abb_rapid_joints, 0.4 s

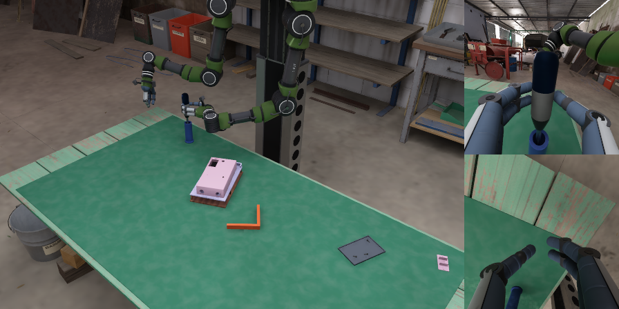R joints 62 4 102 41 -103 99, 336 -541 133, 0 0 -100, -87 -50 0, 18, tips 0 -18 146, 12 16 146, -12 17 146. L joints -40 0 83 89 -85 -5, 322 -249 211, 9 -99 -4, -100 -10 1, 29, tips 0 25 145, 12 -21 146, -12 -21 146. Torso joints 691. Base. Camera 1626 1286 1231, -61 -57 -55, -68 73 -1
T_ROB_R: MoveAbsJ [61.5,3.9,101.8,41.3,-102.7,99.0], vmax, fine, tool0;
T_ROB_R: g_MoveTo 17.6;
T_ROB_R: Set_thumb [0.0,-18.1,145.6];
T_ROB_R: Set_index [11.5,16.4,146.5];
T_ROB_R: Set_middle [-11.5,16.8,146.5];
T_ROB_L: MoveAbsJ [-39.7,0.5,82.7,89.0,-84.5,-5.2], vmax, fine, tool0;
T_ROB_L: g_MoveTo 28.9;
T_ROB_L: Set_thumb [0.0,25.2,144.7];
T_ROB_L: Set_index [11.5,-20.8,146.1];
T_ROB_L: Set_middle [-11.5,-20.7,145.9];
Set_torso [690.6];
Set_base [0.0,0.0,0.0];

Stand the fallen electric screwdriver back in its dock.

T_ROB_R: g_MoveTo 17.7;
T_ROB_R: Set_thumb [0.0,-18.0,145.1];
T_ROB_R: Set_index [11.5,16.7,146.6];
T_ROB_R: Set_middle [-11.5,16.6,146.6];
T_ROB_L: MoveAbsJ [-39.8,2.0,74.7,89.4,-84.4,-11.6], vmax, fine, tool0;
T_ROB_L: g_MoveTo 14.4;
T_ROB_L: Set_thumb [0.0,3.5,136.8];
T_ROB_L: Set_index [11.5,-4.7,140.0];
T_ROB_L: Set_middle [-11.5,-5.4,140.7];
Set_base [0.0,-0.1,0.0];
